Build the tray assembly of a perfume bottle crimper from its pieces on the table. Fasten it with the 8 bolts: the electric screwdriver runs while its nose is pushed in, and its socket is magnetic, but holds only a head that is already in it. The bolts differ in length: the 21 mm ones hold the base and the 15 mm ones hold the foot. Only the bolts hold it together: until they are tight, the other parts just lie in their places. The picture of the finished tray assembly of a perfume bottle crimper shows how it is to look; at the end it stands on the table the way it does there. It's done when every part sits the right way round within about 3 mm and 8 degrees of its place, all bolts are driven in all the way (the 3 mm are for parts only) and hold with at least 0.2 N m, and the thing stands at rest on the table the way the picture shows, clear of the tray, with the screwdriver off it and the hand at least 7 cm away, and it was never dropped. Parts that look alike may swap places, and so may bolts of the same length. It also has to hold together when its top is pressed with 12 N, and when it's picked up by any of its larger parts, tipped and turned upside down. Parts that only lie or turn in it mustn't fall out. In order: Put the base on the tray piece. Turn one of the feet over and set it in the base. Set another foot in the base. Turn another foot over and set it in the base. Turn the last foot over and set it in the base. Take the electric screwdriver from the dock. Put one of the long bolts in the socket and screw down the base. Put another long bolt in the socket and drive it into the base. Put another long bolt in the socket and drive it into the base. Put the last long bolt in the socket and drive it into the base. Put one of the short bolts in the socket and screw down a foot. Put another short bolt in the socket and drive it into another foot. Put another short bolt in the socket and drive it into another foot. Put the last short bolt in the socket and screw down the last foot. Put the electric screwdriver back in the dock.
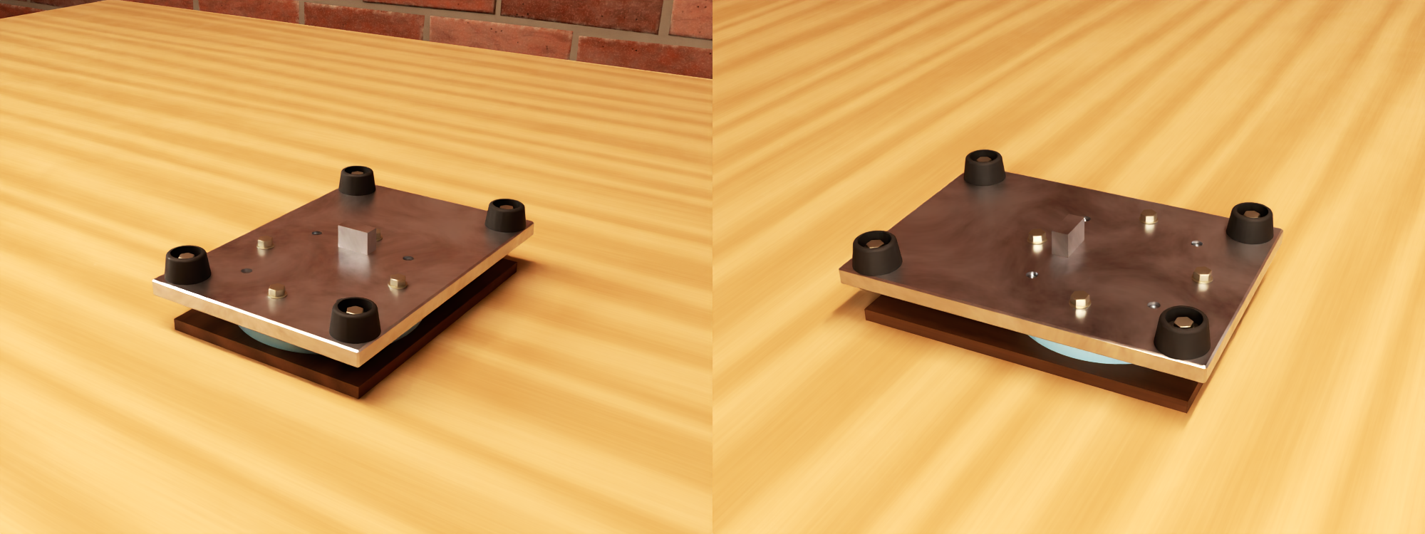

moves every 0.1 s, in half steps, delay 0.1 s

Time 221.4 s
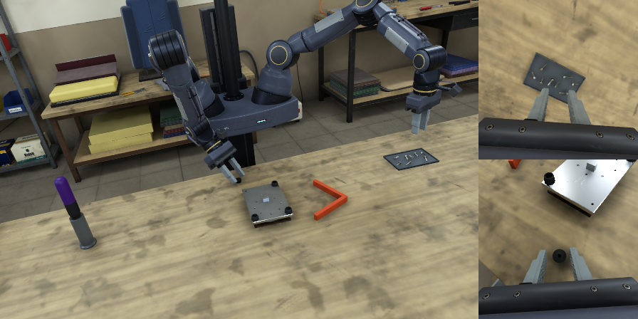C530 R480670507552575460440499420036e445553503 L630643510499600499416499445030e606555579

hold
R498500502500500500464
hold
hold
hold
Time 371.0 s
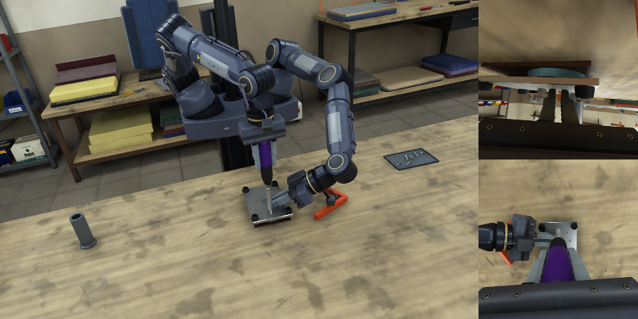C530 R503625453500600498403499476032e451545509 L503663460414551509489500401008e565597523

R500500502
R500502502
R498504502
R498504502
R499504504
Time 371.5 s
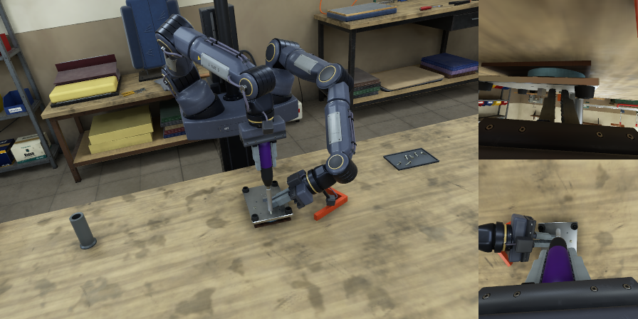C530 R503626453500600498403499476032e451546509 L503663460414551509489500401008e565597523

R501504504
R499504504
R499504504
R499504504
R499508504
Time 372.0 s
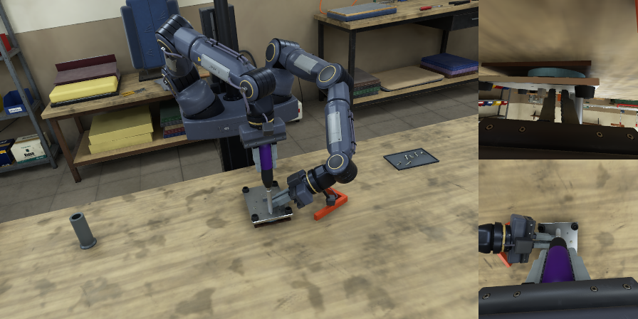C530 R503628453500600497403499477032e452546509 L503663461414551509489500401008e565597523

R497510504
R497510504
R497510504
hold
hold
